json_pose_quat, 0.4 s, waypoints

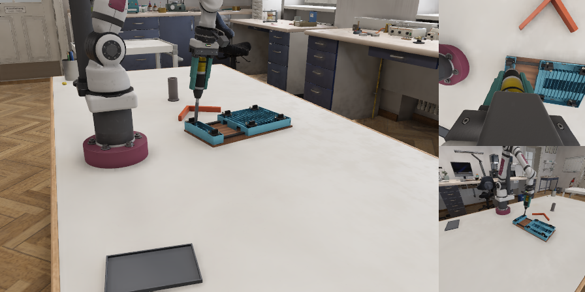R 276 97 912, -14 8 -99, 97 22 -12, 33. Camera -106 -1009 1186, 35 86 -38, 93 -38 0
{"arm": {"position": [0.276, 0.097, 0.912], "rotation": [0.081, -0.624, -0.777, 0.012], "gripper": 0.033}}

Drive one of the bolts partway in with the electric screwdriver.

{"arm": {"position": [0.292, 0.101, 0.907], "rotation": [0.118, -0.624, -0.770, 0.064], "gripper": 0.001}}
